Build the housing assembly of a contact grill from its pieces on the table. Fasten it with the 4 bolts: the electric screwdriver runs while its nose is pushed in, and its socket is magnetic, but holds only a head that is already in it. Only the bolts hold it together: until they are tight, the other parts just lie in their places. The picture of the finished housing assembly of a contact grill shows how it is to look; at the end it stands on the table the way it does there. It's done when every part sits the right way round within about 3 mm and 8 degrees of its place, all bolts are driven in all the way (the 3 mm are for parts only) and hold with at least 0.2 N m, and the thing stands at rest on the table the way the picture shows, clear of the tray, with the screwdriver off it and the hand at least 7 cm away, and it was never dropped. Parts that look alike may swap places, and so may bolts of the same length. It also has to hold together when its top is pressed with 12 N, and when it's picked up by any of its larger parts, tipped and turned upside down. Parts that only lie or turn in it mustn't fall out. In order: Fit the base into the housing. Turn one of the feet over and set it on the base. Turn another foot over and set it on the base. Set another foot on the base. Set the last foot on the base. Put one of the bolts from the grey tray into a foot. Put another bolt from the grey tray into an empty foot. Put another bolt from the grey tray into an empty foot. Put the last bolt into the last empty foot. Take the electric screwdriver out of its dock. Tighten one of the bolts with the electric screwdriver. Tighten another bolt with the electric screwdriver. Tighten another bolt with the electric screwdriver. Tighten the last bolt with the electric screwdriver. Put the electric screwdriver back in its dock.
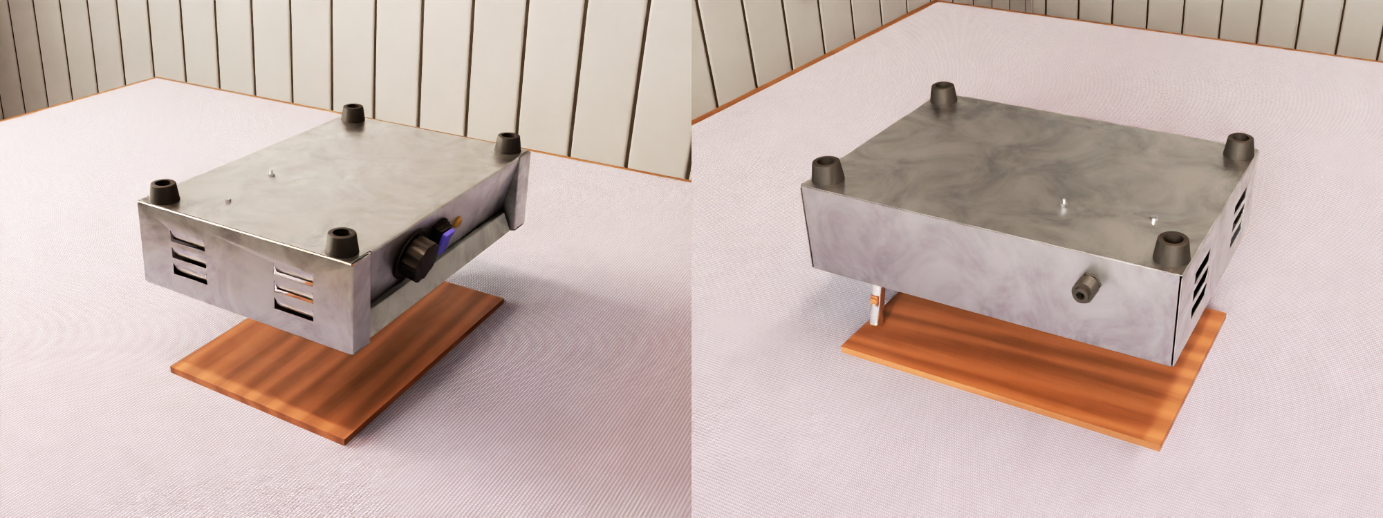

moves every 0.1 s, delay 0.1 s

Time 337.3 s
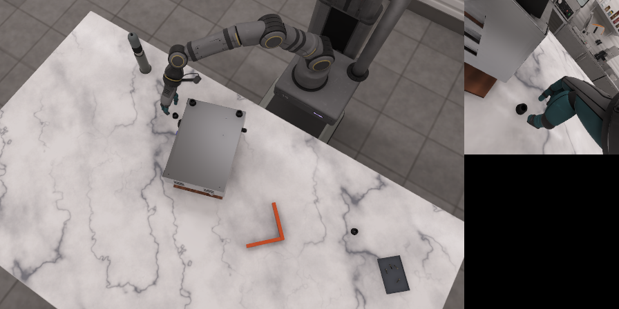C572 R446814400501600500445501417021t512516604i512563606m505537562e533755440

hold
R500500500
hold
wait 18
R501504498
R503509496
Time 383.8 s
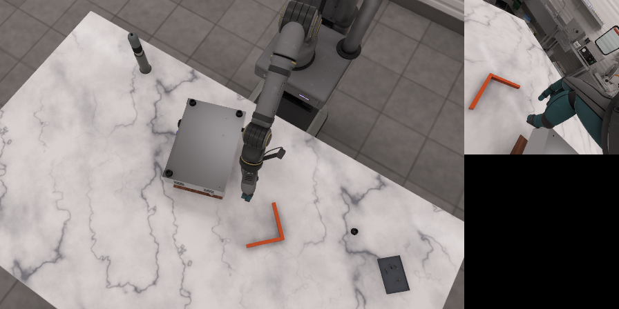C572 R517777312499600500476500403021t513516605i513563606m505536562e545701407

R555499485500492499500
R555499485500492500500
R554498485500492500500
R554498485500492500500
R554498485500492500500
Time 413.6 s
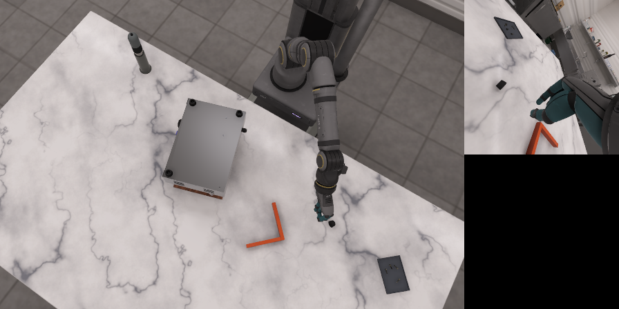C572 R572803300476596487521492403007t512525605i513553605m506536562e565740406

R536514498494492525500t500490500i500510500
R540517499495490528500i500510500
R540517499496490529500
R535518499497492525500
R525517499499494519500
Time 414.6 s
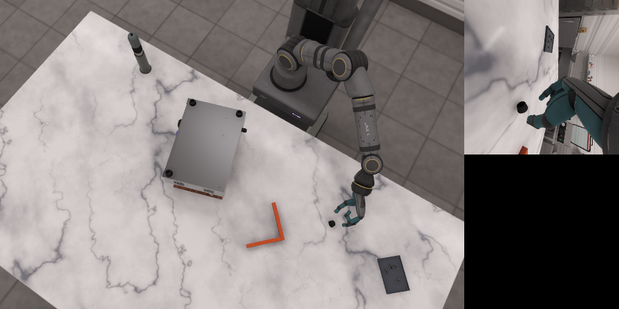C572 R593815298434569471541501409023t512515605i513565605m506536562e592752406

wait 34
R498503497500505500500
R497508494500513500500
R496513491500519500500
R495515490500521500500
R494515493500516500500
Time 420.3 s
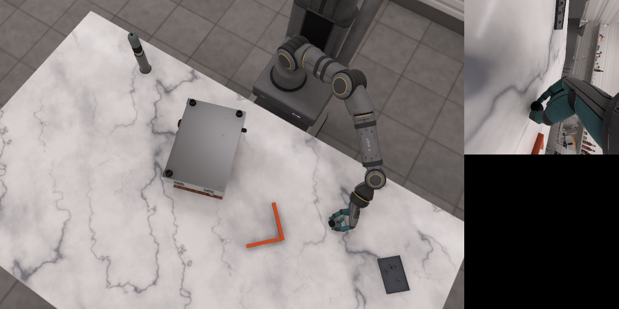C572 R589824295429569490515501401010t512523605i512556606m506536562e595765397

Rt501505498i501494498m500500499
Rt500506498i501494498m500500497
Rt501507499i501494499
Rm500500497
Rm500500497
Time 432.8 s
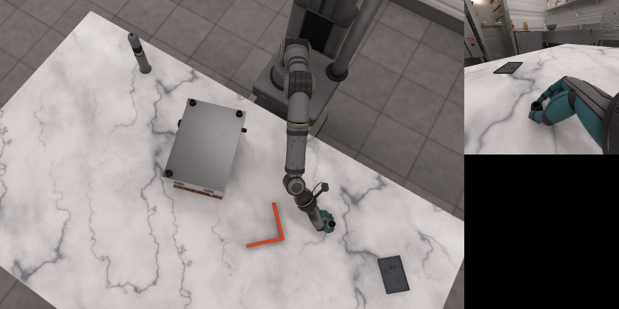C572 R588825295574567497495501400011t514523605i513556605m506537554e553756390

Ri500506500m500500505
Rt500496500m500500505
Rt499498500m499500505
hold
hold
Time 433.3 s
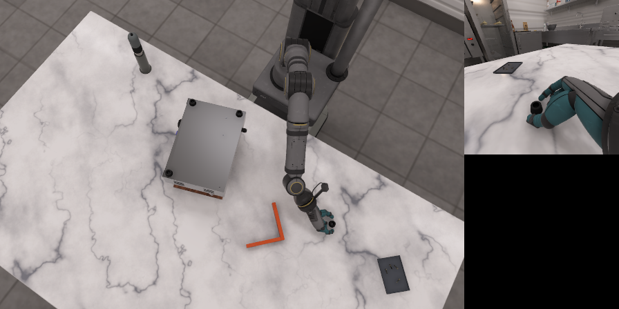C572 R587825294574567497495501400022t513516605i513563605m506537560e553756390

Rm500500501
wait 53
R500496500
R499492501
R499487500499498502500
R499484500497494506500t500501500
R500483499495488512500
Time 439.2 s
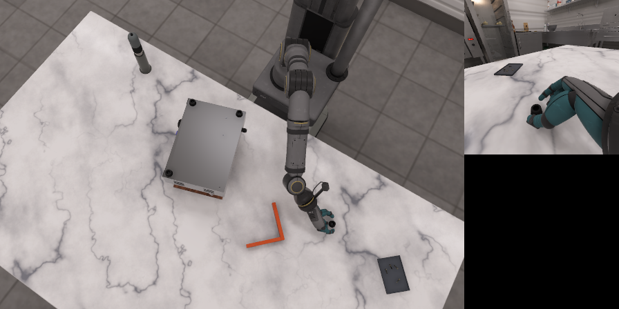C572 R587823294574568497496500400022t513515605i513563605m505537562e554755391

R500485499493483518500
R500488498492480522500i500499500
R500490498491479524500
R499491498491478524500
R499491499492478524500
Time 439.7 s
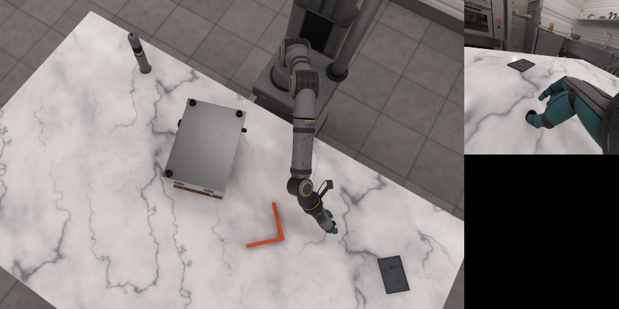C572 R587817294548587505526492404021t513516605i513563605m505537562e558756390

R500491499492478524500
R500491499492478524500
R500493499492480523500
R500495500493482520500
R500499500495487515500
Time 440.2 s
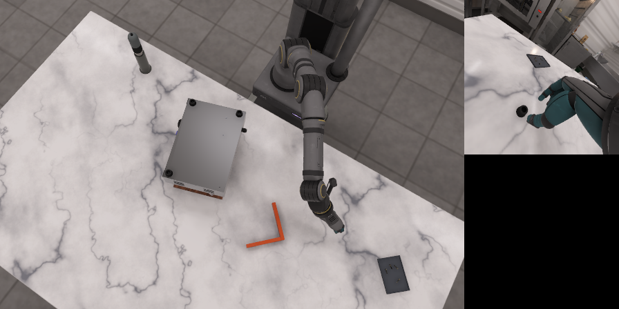C572 R585814293511599504559497419021t513516605i513563605m505537562e562759388

R499503500497492509500
R499504500
hold
hold
hold
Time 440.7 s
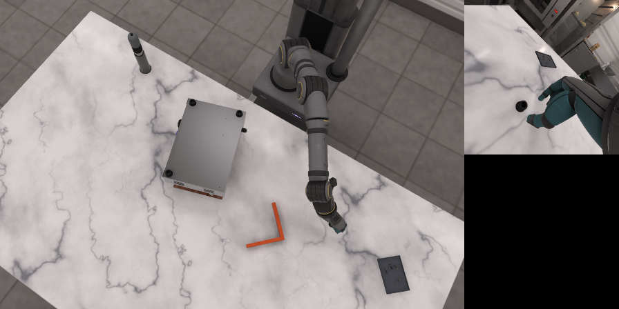C572 R585815293499600501567501426021t513516605i513563605m505537562e564760388

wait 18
R500501501
R503506503
R507510504
R509513505
R508514504
R505514503
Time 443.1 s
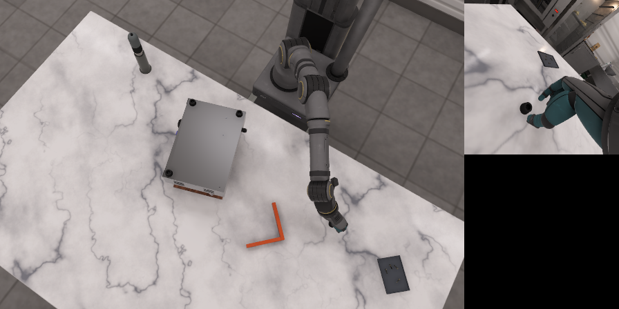C572 R587819294499600500567501426021t513516605i513563605m505537562e565759388

R501513501
R499511501
R499508500
R499504501
hold
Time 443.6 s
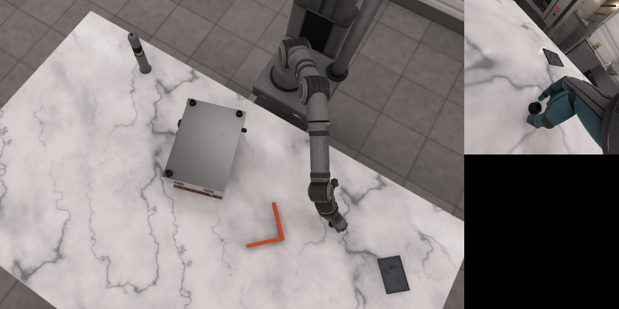C572 R589824294499600501567501426021t513516605i513563605m505537562e566760388

hold
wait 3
Rt500505500i500496500
hold
Rt500505500i500496500
Rt500505500i500496500
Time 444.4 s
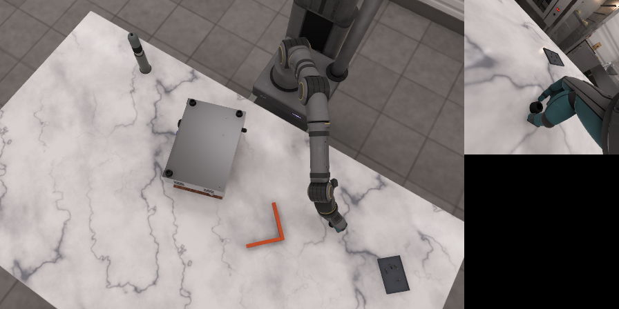C572 R588825295499600501567501426017t513519605i513560605m505537562e566760388

Rt500505500i500496500
Rt500505500i500496500
Rt500504500i500495500
Rt500501500i500499500
Rt500505498i500495498m500500499
Rt500507498i500494498m500500497
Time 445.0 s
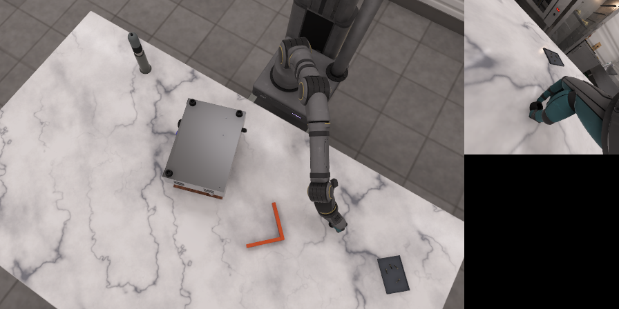C572 R589825295499600501567501426009t513524605i513556606m505537562e566760388

Rt500508498i500493498
Ri501493499m500500497
Rm500500497
hold
Rm500500497
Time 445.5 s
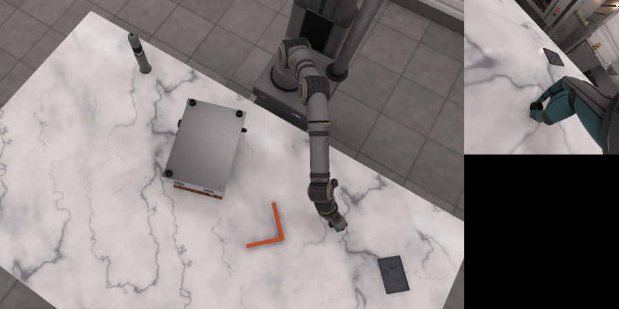C572 R589825295499600501567501426008t513525604i513555605m505537558e566760388

hold
Rm500500498
Rm500501498
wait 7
Ri501493498
hold
hold
hold
R499498500
R499494500
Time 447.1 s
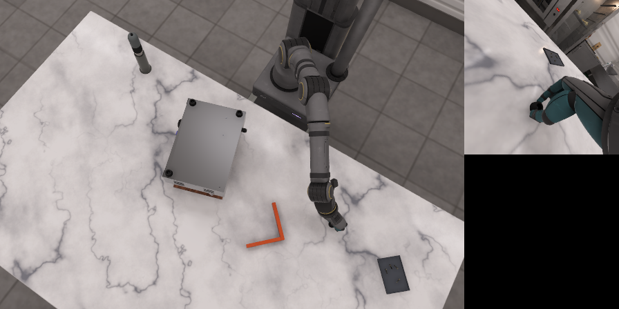C572 R589825295499600501567501426009t513525605i513555605m505538554e566760388

R497488501
R489481503500502500500
R478477505500505500500
R466476508500508500500e494479514
R458477511500510500500
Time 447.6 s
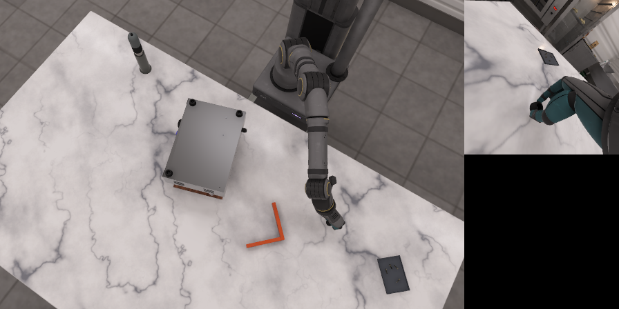C572 R585819295499600500565501424009t513525605i513555605m505538554e565757390

R455478512500510500500
R453478512500511500500
R453478512500511500500
R453478513500511500500
R452478513501510500500t501507498
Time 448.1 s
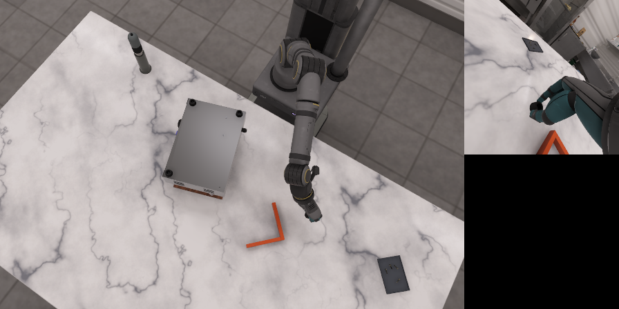C572 R563808301500600500550500413009t513525605i513555605m505538554e560747397

R452478512501510500500
R453477512501511500500
R452478512500511500500
R453478512500511500500
R452478512500511500500
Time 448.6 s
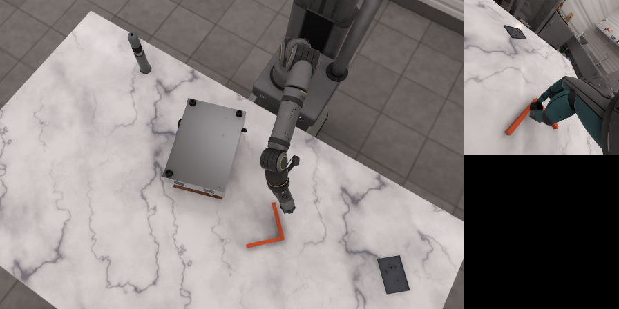C572 R544799306500600501536501407008t513525604i513555605m505538554e555742403

R453478512500511500500
R452478511500511500500e492500503
R452478511500510500500
R453479511500510500500
R453479511500511500500
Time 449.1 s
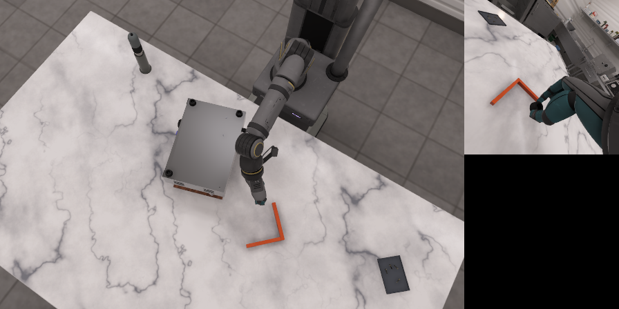C572 R520788311500600500518500402008t513525604i513555605m505538554e550741405

R452479511500511501500
R452479512500511501500
R454479512500510500500
R457483512500510500500
R464488509500508500500
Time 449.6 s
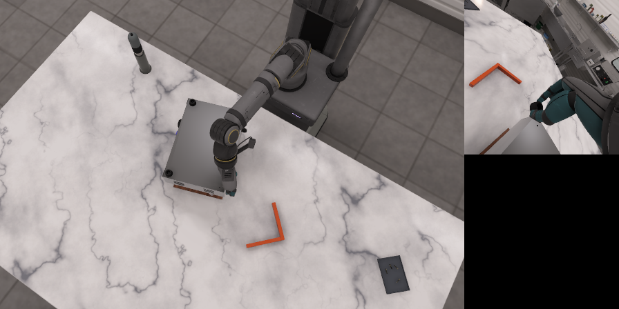C572 R499778317500600501501501400008t513525604i513555605m505538554e543743404

R477496506500505500500
R489501503
R496503501500501500500
R499501500
hold
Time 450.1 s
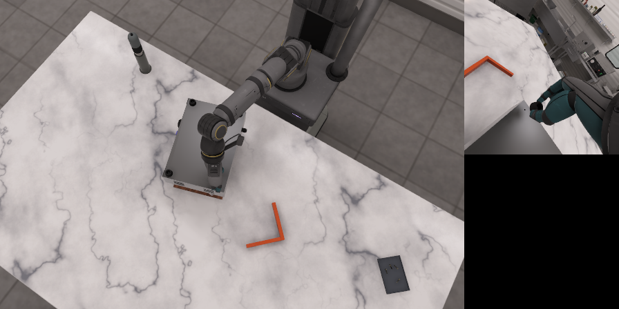C572 R491777319500600501495501400008t513525604i513555605m505538554e538746404

hold
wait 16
R500504501
R501510502
R502514502
R502515502
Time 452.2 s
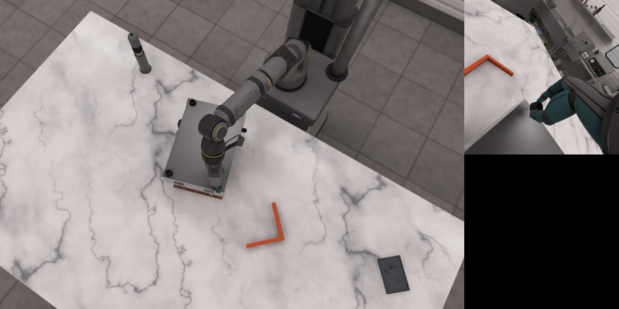C572 R491779319500600501495501400008t513525604i513555605m505538554e539745404

R501513501
R500509501
R500506500
hold
hold
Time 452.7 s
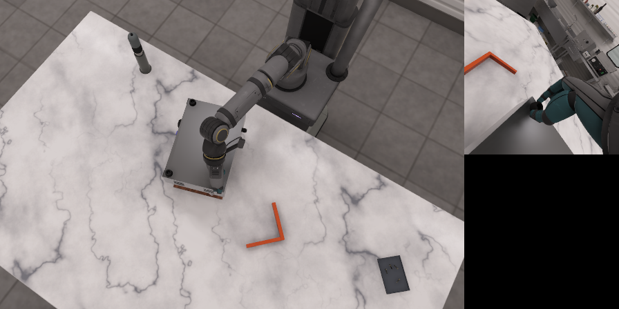C572 R491784319500600501495501400008t513525604i513555605m505538554e540744405

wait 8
Rt500503499i500497499
Rt499500500i500499500
Rt500499500i500501500
Rt500498500i500502500
Rt500498500i500502500
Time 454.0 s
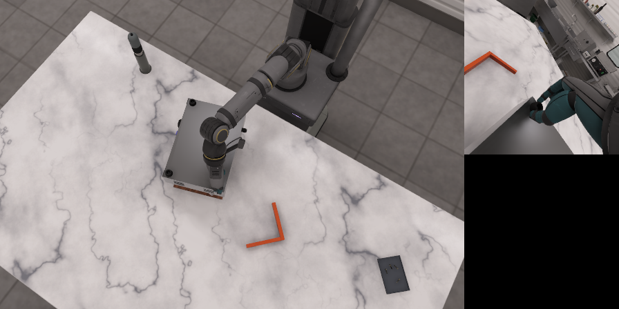C572 R491785319500600501495501400011t512524605i513556605m505538554e540744405

Rt500497500i500503500
Rt500492500i500507500m500499503
Rm500499506
Rm500499506
Rm500500505
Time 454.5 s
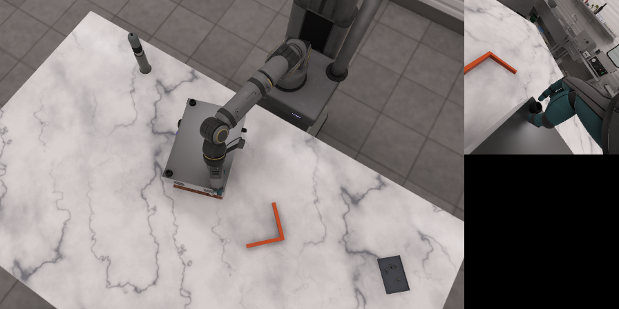C572 R491785319500600501495501400021t512516604i513563605m505537558e540744405

Rm500500503
Rm500500502
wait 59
R500495501
R500489501
R499484500
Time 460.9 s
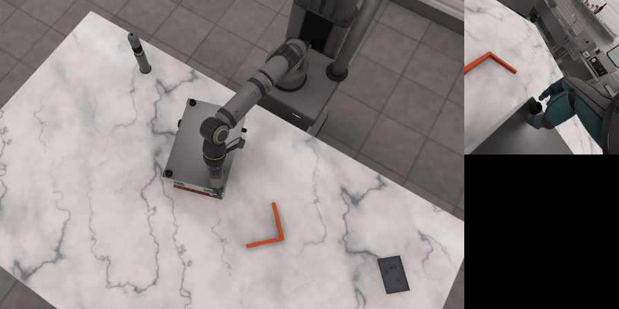C572 R492784319500600501495501400023t512515604i513564605m505536562e540744405

R499483500
R499487500
hold
hold
hold
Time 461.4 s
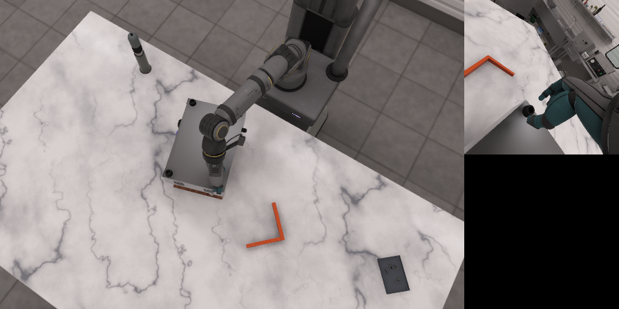C572 R491778319500600501495501400023t512515604i513564605m505536562e539745404

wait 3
Rt501499500i500502500
Rt500492501i499509501
Rt500483501i500518500
Rt500478499i500521498
Rt501482498i501516498
Rt500489498
hold
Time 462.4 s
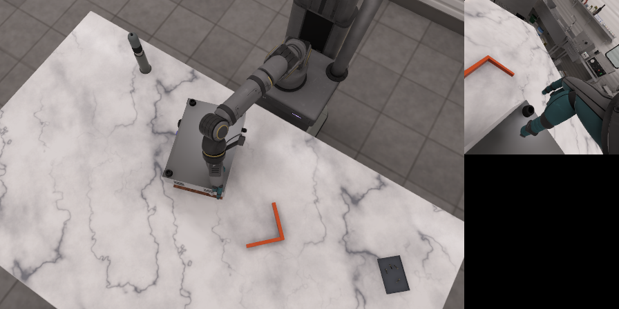C572 R491778319500600501495501400054t513494605i513585605m505536562e539745404

Ri500501500
hold
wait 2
R500498500
R500494500
R500491500
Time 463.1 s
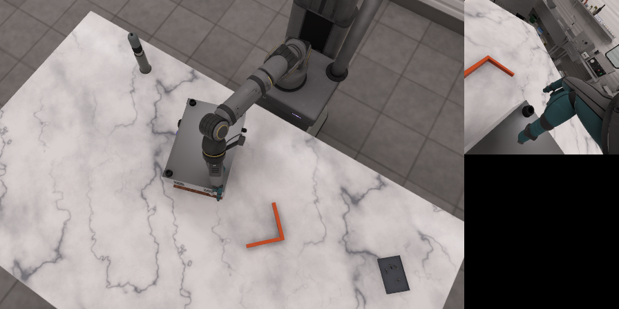C572 R492778319500600501495501400061t512489603i513589604m505536562e539745404

R499490501
R499492501
R499495500
R500498500
hold
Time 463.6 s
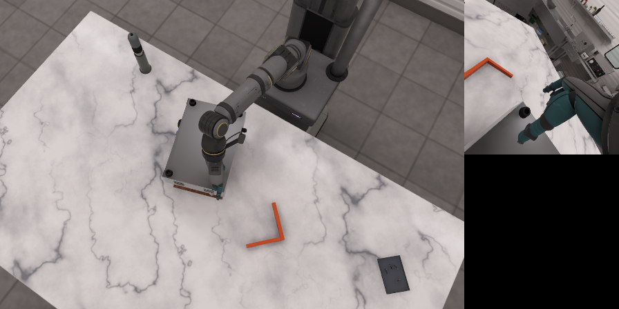C572 R491775319500600501495501400061t512489603i513589604m505536562e538746404

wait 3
B500502500
B500510500
B500523500
B500537500
B500548500
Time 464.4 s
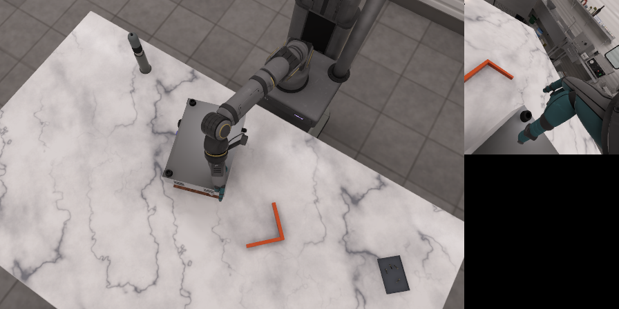C572 R493774318500600500495500400061t512489603i513589604m505536562e542746402

B500557500
B500562500
B500565500
B499563500
B499559499
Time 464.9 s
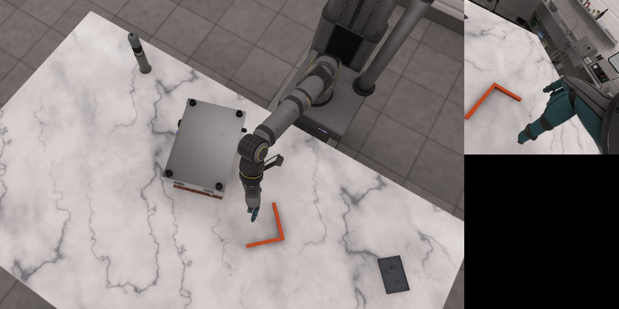C572 R520775301500600501495501400061t512489603i513589604m505536562e567746386

B500551499
B500541500
B500528500
B500514500
hold
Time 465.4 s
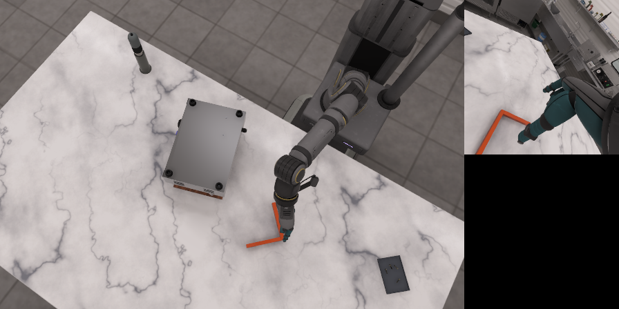C572 R541775288500600501495501400061t512489603i513589604m505536562e587746373

hold
hold
hold
hold
hold
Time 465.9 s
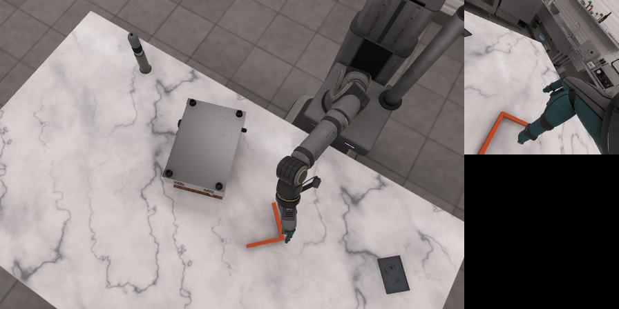C572 R541775287500600501495501400061t512489603i513589604m505536562e588746372

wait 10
R502501499t500508501i499496501
R508504497t501512497i500491499
R517508493t500515492i500488494
R526512489t500513488i500489490
R533515485t500511489i500490487
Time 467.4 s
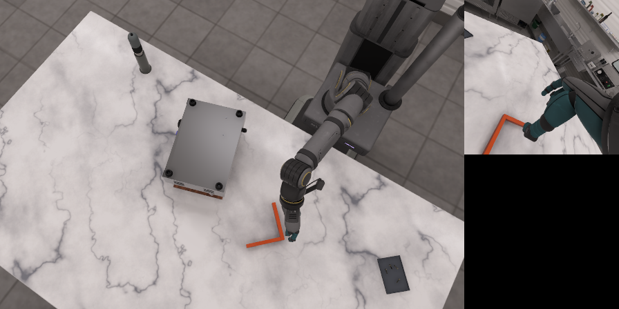C572 R544776286500600501495501400043t513501601i513578604m505536562e590745372

R536517484t501511494i501490492
R537517484t501510497i501490496
R536517484t501509499i501491499
R535517484t501510499i501488499
R535518485i501489500
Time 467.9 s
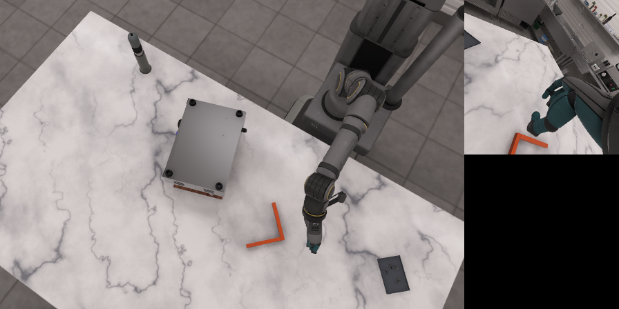C572 R562784278500600501495501400018t514518591i514561592m505536562e598742372

R536518485i500495500
R536518485t500504500i500496500
R537518485t500497499i501496498
R538518484t500504497i502489495m500500498
R541519483t501512494i503484491m500500497
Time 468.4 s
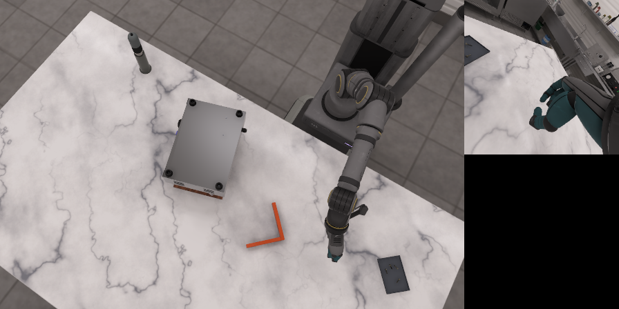C572 R578793271500600501495501400007t514524590i515551591m505536562e604743371

R543520481t502516493i503485491
R545522480t501511495i501493496m500500497
R545522480t500496504i498510506m500500503e522516486
R545522480i498510505
R545522480
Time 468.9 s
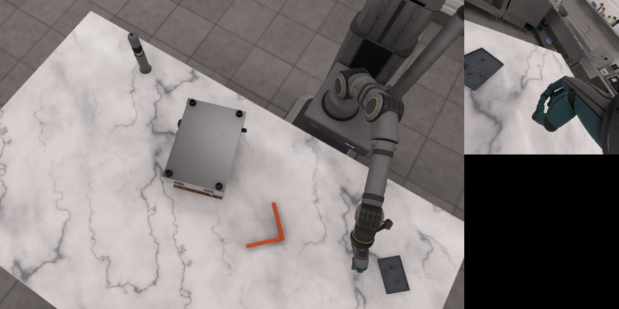C572 R599803262500600501495501400000t515532588i517545589m505536560e612748365

R545522480
R546522480
R543520482
R535517485
R523512490
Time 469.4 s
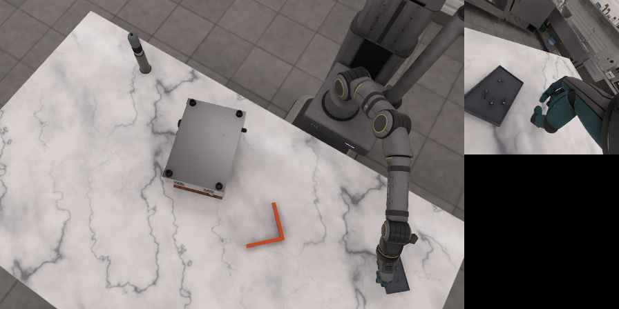C572 R618812254500600501495501400003t515528591i515551592m505536562e621759358

R512506495
hold
hold
R499499500
hold
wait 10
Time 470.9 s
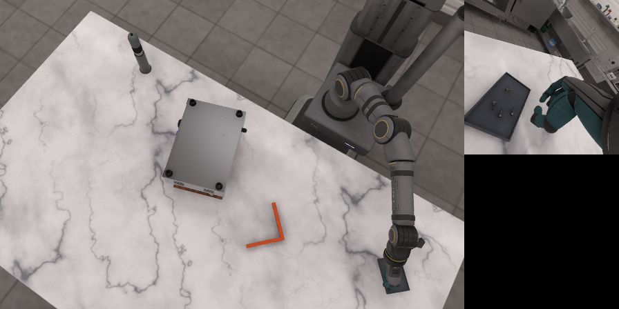C572 R624815251500600501495501400004t515528591i515551592m505536562e623764356

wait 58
R499494500
R499489501
R499489501
R500493501
hold
hold
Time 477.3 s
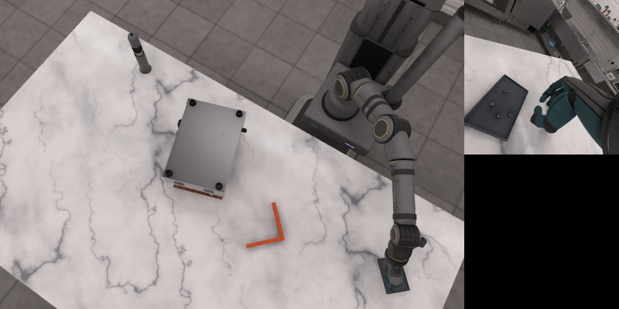C572 R624812251500600501495501400004t515528591i515551592m505536562e623763356

R499500500
hold
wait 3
B500505500
B500514500
B500524500
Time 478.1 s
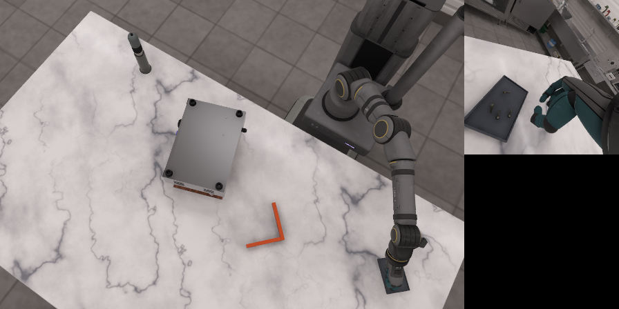C572 R625812250500600501495501400004t515528591i515551592m505536562e623763355

B500535500
B501544500
B501552500
B501559501
B500565501
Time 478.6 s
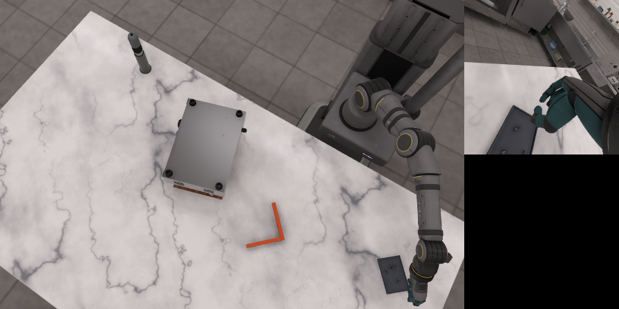C572 R643812238500600501495501400004t515528591i515551592m505536562e639763345

B501568500
B501570500
B501570500
B500569500
B501565500
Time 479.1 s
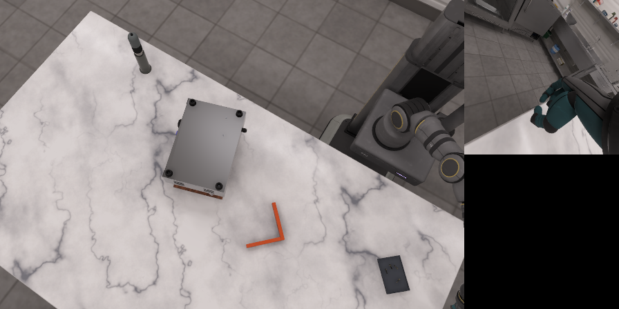C572 R674812218500600501495501400004t515528591i515551592m505536562e669763325

B501560501
B501553501
B500545500
B500536500
B500526500
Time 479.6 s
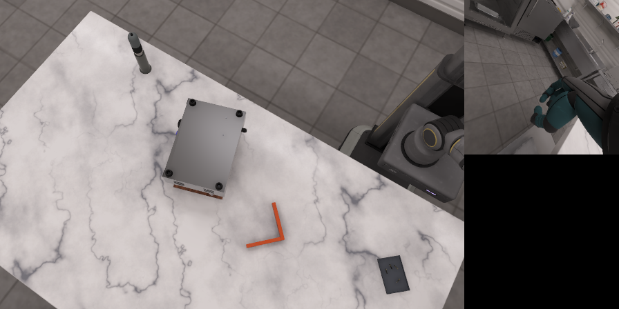C572 R697812203500600501495501400004t515528591i515551592m505536562e694763309

B500515500
hold
hold
hold
hold
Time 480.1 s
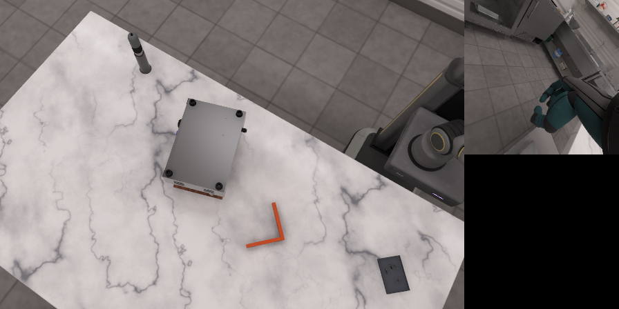C572 R702812200500600501495501400004t515528591i515551592m505536562e700763305

hold
hold
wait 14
R497500502501502499500
R492502505503506497500
R485505510506513495500
